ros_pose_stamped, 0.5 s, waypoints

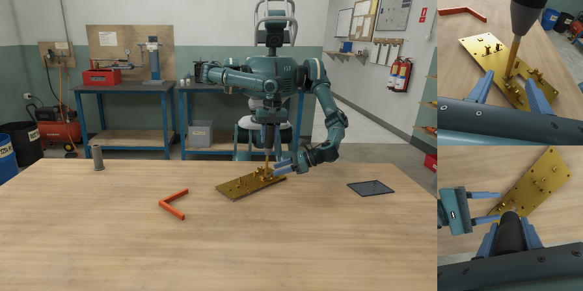R 535 -82 961, -2 -2 -100, 6 -100 1, 37. L 536 -42 832, -18 -88 -44, -98 20 0, 56. Base. Camera 1585 -283 1347, -93 1 -37, 0 100 0
right_pose: {position: {x: 0.5351, y: -0.0817, z: 0.9607}, orientation: {x: 1.000, y: 0.029, z: -0.010, w: 0.007}}
right_gripper: {position: 0.0372}
left_pose: {position: {x: 0.5358, y: -0.0422, z: 0.8322}, orientation: {x: 0.536, y: -0.657, z: 0.334, w: 0.413}}
left_gripper: {position: 0.0560}
base: {forward: 0.0000, left: 0.0000, turn_left: 0.000}

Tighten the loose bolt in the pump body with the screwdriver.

right_pose: {position: {x: 0.5365, y: -0.0825, z: 0.9594}, orientation: {x: 1.000, y: 0.029, z: -0.009, w: 0.007}}
right_gripper: {position: 0.0272}
left_pose: {position: {x: 0.5355, y: -0.0422, z: 0.8323}, orientation: {x: 0.535, y: -0.657, z: 0.334, w: 0.413}}
base: {forward: 0.0000, left: -0.0001, turn_left: 0.000}
